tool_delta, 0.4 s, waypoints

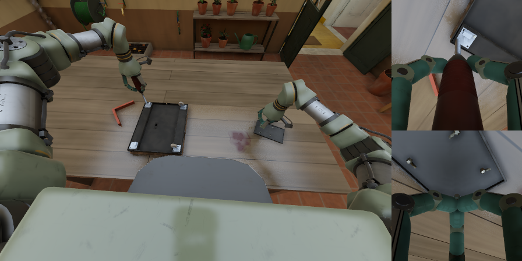R 360 577 409, -4 99 9, -100 -5 4, 0, tips 0 -7 132, 7 4 132, -7 4 133. L -291 451 545, 1 100 0, 84 -1 -55, 25, tips 0 22 145, 15 -12 144, -19 -8 144. Base. Camera 1366, 0 85 53, 100 0 0

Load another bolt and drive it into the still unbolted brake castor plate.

R499499500t500503498i496497497m504497496 L500500472500500500486t501479489i478521481m526510484 B500499500
